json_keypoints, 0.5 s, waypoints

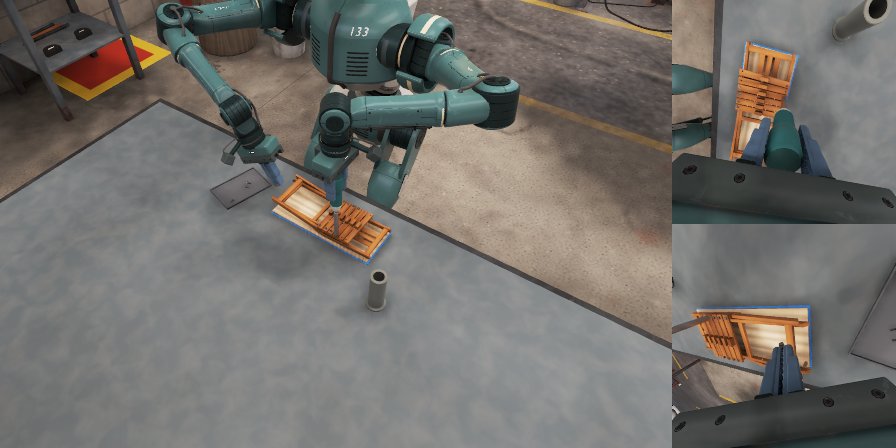R 406 3 858, -7 43 -90, 10 -89 -44, 2. L 431 207 960, -1 1 -100, 100 1 -1, 34. Base. Camera 1038 621 1704, -53 -37 -76, -57 82 0
{"right": {"points": [414.7, -49.4, 965.5, 404.6, 12.1, 862.4, 406.9, -7.1, 853.0]}, "left": {"points": [432.2, 205.8, 1080.1, 458.3, 206.9, 959.9, 404.2, 206.4, 960.3]}, "base": [0.0, 0.0, 0.000]}

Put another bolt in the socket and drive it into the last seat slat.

{"right": {"points": [402.8, -8.9, 947.2, 380.7, 68.1, 857.2, 398.4, 61.4, 849.5]}, "left": {"points": [432.0, 206.4, 1075.3, 441.2, 206.6, 955.3, 421.2, 206.5, 955.4]}, "base": [0.1, 0.1, 0.000]}
